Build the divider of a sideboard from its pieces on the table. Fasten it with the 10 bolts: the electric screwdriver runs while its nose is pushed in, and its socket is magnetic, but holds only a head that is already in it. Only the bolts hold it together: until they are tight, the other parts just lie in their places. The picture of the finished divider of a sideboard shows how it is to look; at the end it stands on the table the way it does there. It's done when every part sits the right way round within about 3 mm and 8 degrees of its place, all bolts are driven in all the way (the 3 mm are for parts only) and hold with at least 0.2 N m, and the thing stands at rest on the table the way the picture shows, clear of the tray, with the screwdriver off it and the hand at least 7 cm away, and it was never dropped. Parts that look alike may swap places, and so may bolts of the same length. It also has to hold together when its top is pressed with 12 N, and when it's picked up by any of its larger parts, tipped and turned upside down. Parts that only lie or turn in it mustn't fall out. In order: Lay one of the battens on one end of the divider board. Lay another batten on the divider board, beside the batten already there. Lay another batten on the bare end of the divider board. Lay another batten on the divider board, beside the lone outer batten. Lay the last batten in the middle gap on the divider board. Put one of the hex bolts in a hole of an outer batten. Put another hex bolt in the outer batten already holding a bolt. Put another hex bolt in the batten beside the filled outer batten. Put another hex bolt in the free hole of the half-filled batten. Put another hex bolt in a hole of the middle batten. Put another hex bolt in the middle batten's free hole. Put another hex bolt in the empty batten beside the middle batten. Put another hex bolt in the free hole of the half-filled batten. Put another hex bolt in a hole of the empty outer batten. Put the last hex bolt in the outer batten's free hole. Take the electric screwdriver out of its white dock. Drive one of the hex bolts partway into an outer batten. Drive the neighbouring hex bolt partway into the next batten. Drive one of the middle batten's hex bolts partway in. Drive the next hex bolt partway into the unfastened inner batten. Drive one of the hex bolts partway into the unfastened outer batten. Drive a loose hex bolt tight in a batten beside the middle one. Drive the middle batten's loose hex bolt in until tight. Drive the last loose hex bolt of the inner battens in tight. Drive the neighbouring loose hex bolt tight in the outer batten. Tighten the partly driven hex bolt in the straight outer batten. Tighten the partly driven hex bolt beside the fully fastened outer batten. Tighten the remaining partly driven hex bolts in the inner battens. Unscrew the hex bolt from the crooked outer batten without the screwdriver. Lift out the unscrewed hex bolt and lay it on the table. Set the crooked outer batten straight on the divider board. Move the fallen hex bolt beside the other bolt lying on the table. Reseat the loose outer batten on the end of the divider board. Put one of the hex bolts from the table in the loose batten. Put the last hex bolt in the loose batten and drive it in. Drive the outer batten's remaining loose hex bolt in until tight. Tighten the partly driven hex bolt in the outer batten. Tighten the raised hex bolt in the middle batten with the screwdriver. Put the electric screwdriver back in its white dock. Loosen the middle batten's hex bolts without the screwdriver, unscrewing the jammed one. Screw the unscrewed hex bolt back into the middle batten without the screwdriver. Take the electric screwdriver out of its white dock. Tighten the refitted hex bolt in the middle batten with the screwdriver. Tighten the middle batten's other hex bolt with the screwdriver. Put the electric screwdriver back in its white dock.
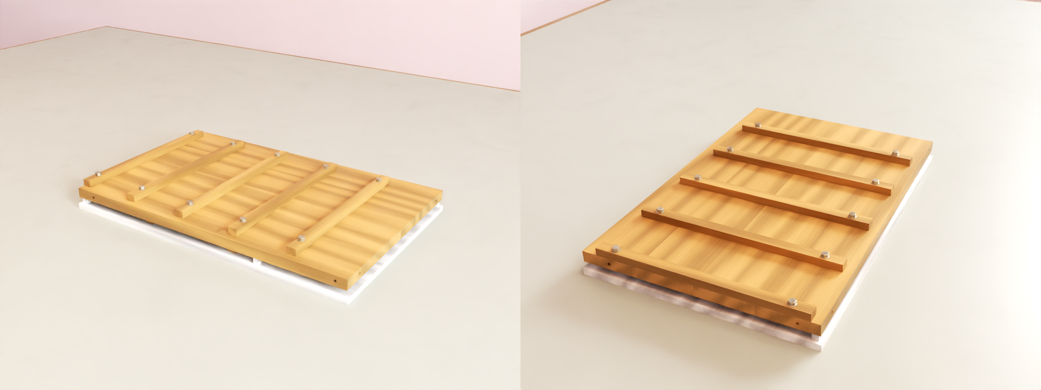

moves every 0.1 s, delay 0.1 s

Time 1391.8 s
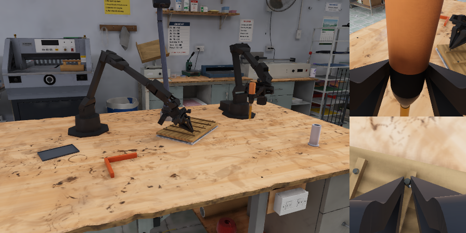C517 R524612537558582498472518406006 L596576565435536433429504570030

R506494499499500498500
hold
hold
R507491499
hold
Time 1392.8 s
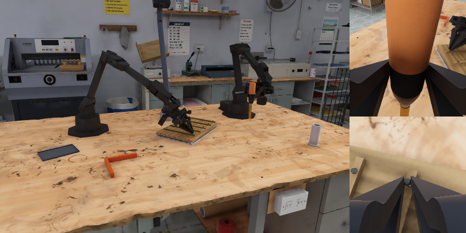C517 R524613537557582498472517406006 L596576565435536433429504570030

hold
hold
hold
hold
hold
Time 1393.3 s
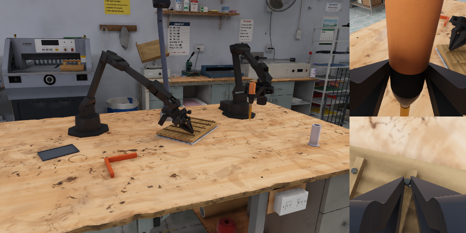C517 R524613537557582498472517406006 L596576565435536433429504570030

hold
hold
hold
hold
hold
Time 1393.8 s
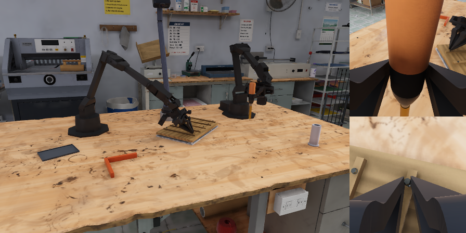C517 R524613537557582498472517406006 L596576565435536433429504570030

hold
hold
hold
hold
hold
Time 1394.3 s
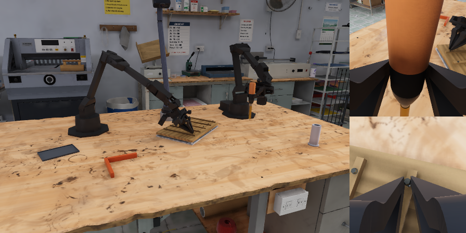C517 R524613537557582498472517406006 L596576565435536433429504570030

hold
hold
hold
hold
hold
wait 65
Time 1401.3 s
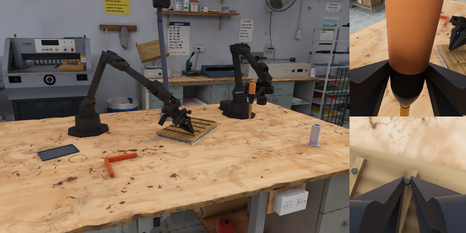C517 R524613537557582498472517406006 L596576565435536433429504570030

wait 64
R505491498499500497514 L500493497
R505491498499500497508 L498493496
R505490499 L493492493498501500500
R503486499 L479492489498505500500
R501480500 L464491484498508500500
R497472500 L450490480498511500500
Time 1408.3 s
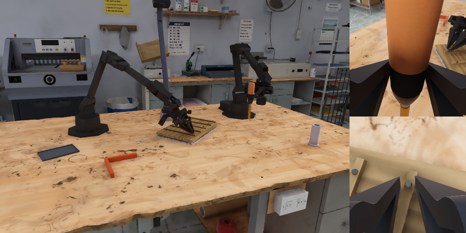C517 R525613537558582498472517406014 L594576565434536434430504571030

R494462500499499497504 L441490478499512500500
R490451501499497496500 L437489477499512501500
R488447503499494497500 L435489476498511501500
R486453506498486498500 L434488475498510501500
R485464510498478499496 L434487475497508501500
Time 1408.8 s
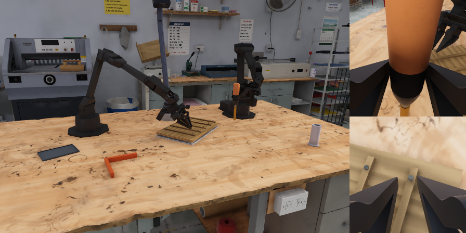C517 R521605538557582500475517405018 L572575558424537446443503582030

R484480513498472499500 L434486475497507501500
R484493514500469499496 L435485475497506502500
R484496514502468496500 L434484474497504502500
R485495515503467493500 L434484474497503503500
R485495514504468490500 L433484474496502503500
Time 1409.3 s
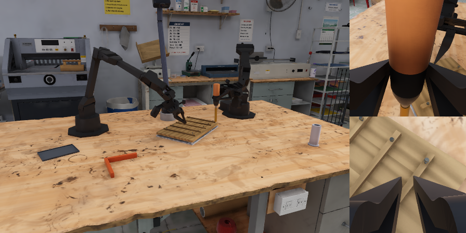C517 R515601543552583519514514402011 L546574549419537455452504588030

R485496514505468488497 L435484476496502504500
R485497514506470485500 L444486479
R485498513507471482500 L455489483
R487500512508476481500 L471495489497500503500
R490503509507481483500 L484499494498500503500
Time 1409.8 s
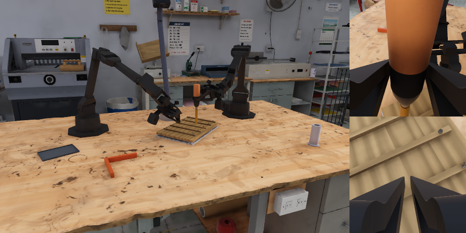C517 R509601549550573547560510420005 L522573542417535457455505589030

R494507506506489488500 L493499497
R498511503504495493504 L497495498
R500510501502499496504
R501506500
R501502499
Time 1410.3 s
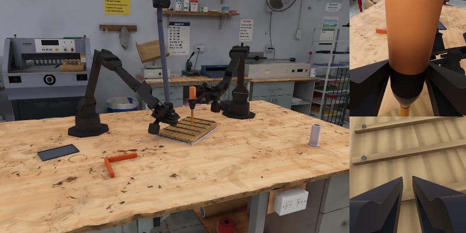C517 R506606552551562560575504433009 L519576540417533456455505589030

R501499498
hold
R501497498500501499503
R501497498500501499503
R501497498500501499495
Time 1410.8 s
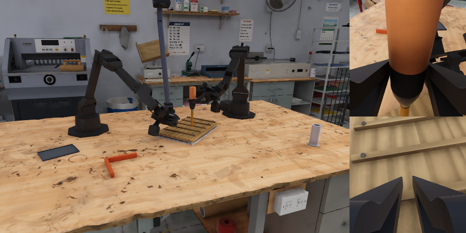C517 R506607552551562560574504433012 L519576540417533456455505589030

hold
hold
hold
hold
hold
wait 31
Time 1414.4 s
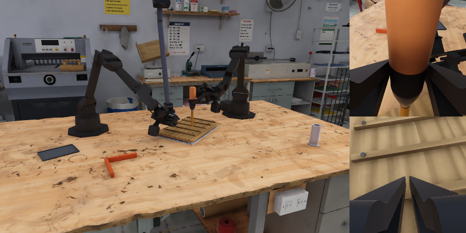C517 R505607552551562560574504433004 L519576540417534456455505589030

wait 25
R502497498
R502500499
R503502498
R502504498
R502504499
R502503499
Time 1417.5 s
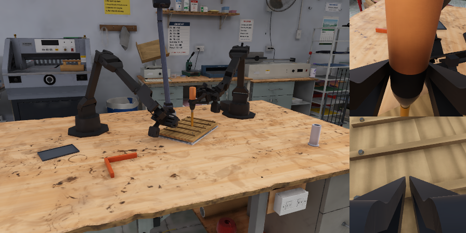C517 R506609551551561560574504433004 L519576541417534456455505589030

R501503499
R500503500500500500500
R499504500499500501500
R498504500
hold
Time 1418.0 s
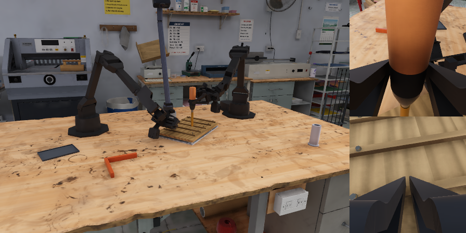C517 R506610551551562560574504433004 L519576541417534456455505589030

R498504500
hold
hold
hold
hold
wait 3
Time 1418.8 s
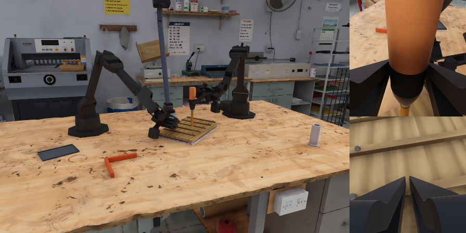C517 R506610551551562560574504433004 L519576541417534456455505589030

hold
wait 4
L499493500
L501497500
L503503500
L504509500500501501500
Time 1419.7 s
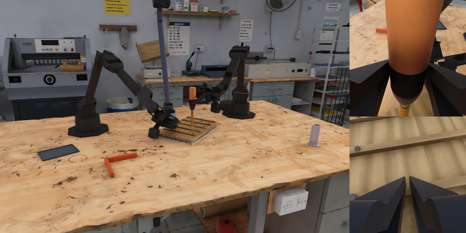C517 R506610551551562560574504433004 L519576541417533456455505589030

L504509499500502501500
L502504499500504502500
L500499499499505502500
L499496499499505502500
L499493498498504502500
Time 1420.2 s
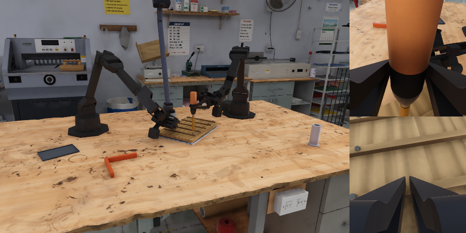C517 R506610551551562560574504433004 L520582541415534460459504591030

hold
hold
hold
hold
hold
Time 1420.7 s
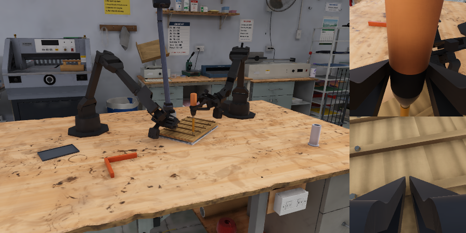C517 R506610551551562560574504433004 L520584542414535463462504592030

hold
L498488496497501502500
L498490496497502502500
L498492496497503502500
L499494496497504502500
L499495496498504501500
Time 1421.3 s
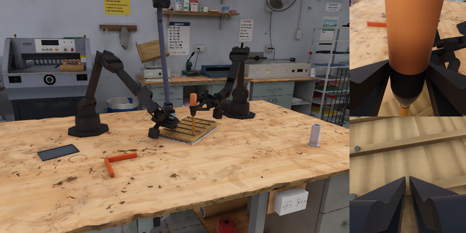C517 R506610551551562560574504433004 L520585542413534464464504593030

L499495496498504501500
L499498497
L500503498500501500500
L501506499501500499500
L502510499502500498500
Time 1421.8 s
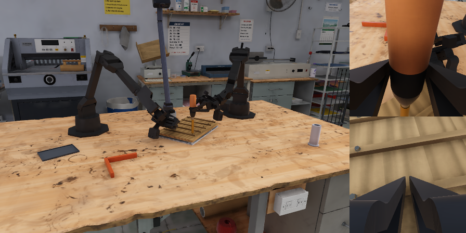C517 R506610551551561560574504433004 L519586542412534468467504594030

L502511500
L502511500
hold
L503509500
hold
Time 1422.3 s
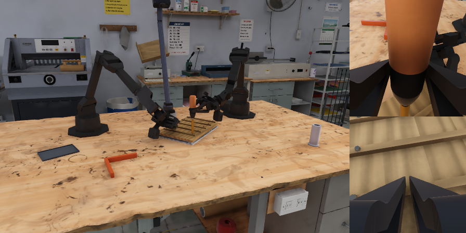C517 R506610551551562560574504433004 L519587541412535468467504594030

hold
hold
L503509500
L503511500502499497500
hold
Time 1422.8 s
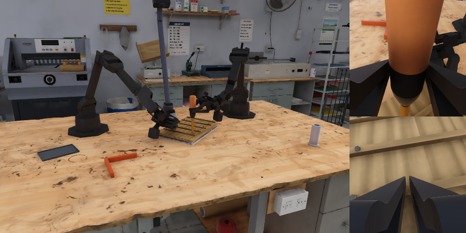C517 R506610551551561560574504433004 L519587541412535468467504594030

L503512500
hold
hold
hold
L503511500502500498500
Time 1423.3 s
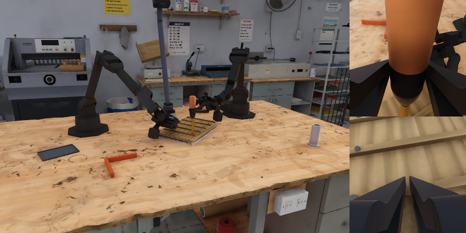C517 R506610551551561560574504433004 L519587541412535468467504594030

hold
hold
hold
hold
hold
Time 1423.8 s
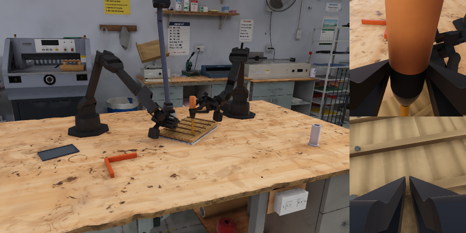C517 R506610551551561560574504433004 L519587541412535468467504594030

hold
L503511501
hold
hold
hold
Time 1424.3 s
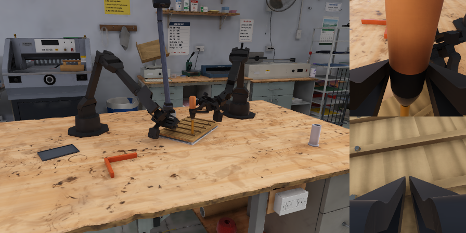C517 R506610551551561560574504433004 L519587541412535468467504594030

hold
hold
hold
hold
L503499500500500500500
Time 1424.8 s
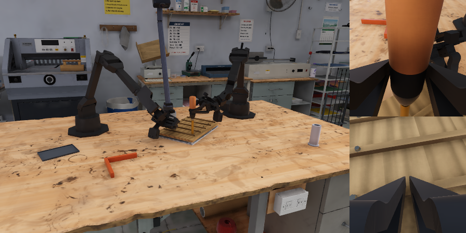C517 R506610551551561560574504433004 L519587541412535468467504594030

L502483500497499502500
L501473500496499503500
L500471501495498502500
L500465500
L500455498495498503500
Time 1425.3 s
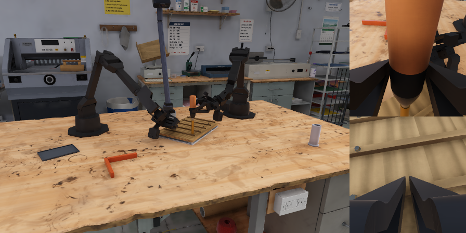C517 R506610551551561560574504433004 L519587541412535467467504594030

L501447497496496504500
L500444496495493503500
R498503500 L499448497494491503500
R498502500 L497454499494491503500
R499500500 L496462500495493504500
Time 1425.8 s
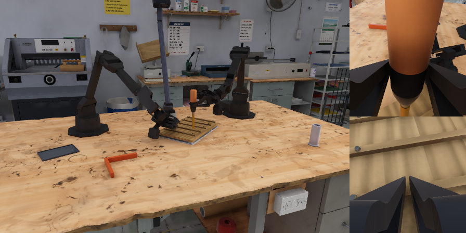C517 R506610551551561560574504433004 L520578541415535462460504592030

R499499500
R499498500499499500500 L500475500
R500496499
R500495499498499499500
R501494499498499498500
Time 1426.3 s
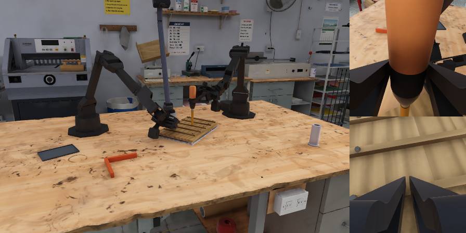C517 R506610551551561560574505432004 L519575541417534456455504589030

R501492498
R502491498
R502490498
R503488498498500497500
R503487498
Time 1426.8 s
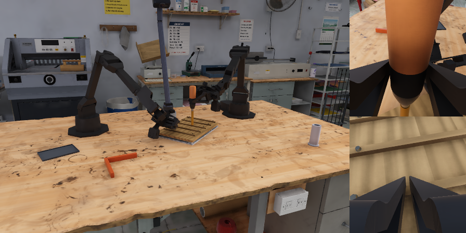C517 R506610551551562560574504433004 L519575541417534456455504589030

R504486498
R504484498498500496500
R505483498
R505482498
R505480498498500495500
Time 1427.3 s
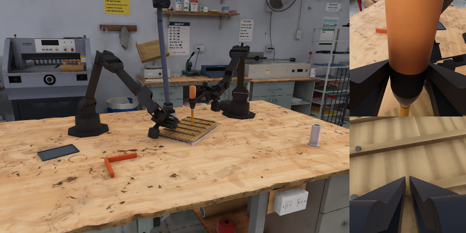C517 R506610551551562560574504433004 L519575541417534456455504589030

R505477498
R505472498
R505469498
R504467498
R504470498
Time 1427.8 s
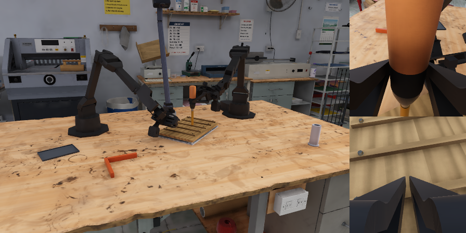C517 R506607551552561560574504432004 L519575541417534456455504589030

R504474498498499496500
hold
hold
R505482498
hold
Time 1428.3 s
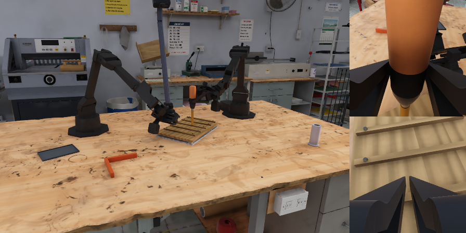C517 R506604551551562560574504433004 L519575541417534456455504589030

hold
hold
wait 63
R503486497 L499479501
R501488493499502497500 L495484501497501502500
R497492485499504497500 L488488503498502501500
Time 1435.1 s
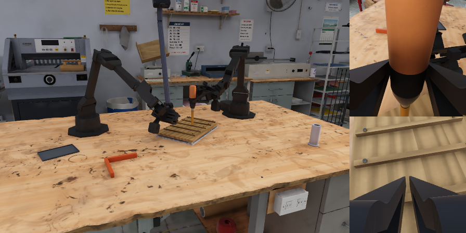C517 R506603551551561560574503433004 L519574541417534456455504589030

R492501472500507499500 L475489512498505501500
R488509465500509500500 L462488520498508501500
R490514469500509500500 L450488529498511502500
R494518480 L444487534498512502500
R499515491 L443487535497513502500
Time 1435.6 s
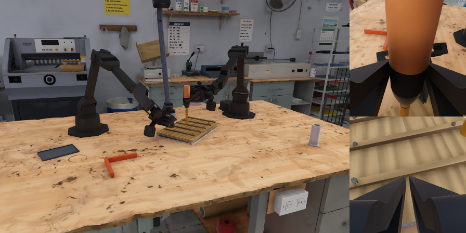C517 R503606542556562556569504428004 L510575546414535462461504592030

R501510497 L445487534497512502500
R501505498 L451487529497510503500
R501502498 L461488523498508503500
R500502498500501500500 L474488514
R499503499499501501500 L486488505498502503500
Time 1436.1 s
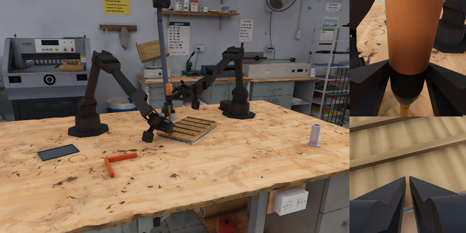C517 R502611541556562555568504427004 L490575560409534476477505597030

R498505499
R497506499
R496506500499500502500
hold
hold
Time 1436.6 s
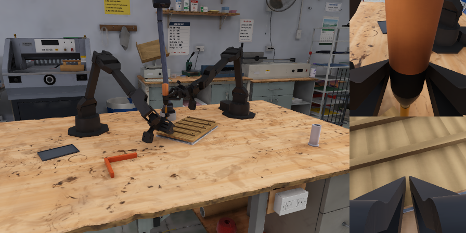C517 R502612540557562555567504426004 L487576562409534478479505598030

hold
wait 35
L498490498
L500496499499500502500
L501503500
L503510501500501502500
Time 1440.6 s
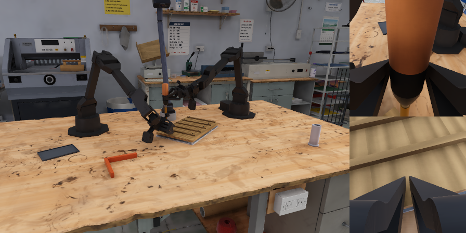C517 R502612540557562554567504426004 L487576562408534478479506598030

L503509500500503502500
L501504499500505502500
L500498498500505502500
L499495498499505502500
L498491497
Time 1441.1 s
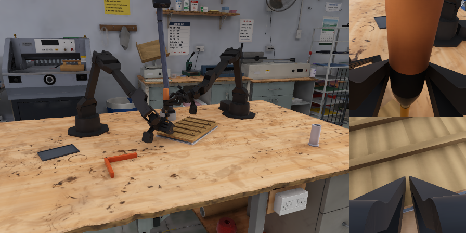C517 R502612540557562554567504426004 L488583562408535483484505599030

hold
L498488497498501503500
L498486497498501503500
hold
L498486497
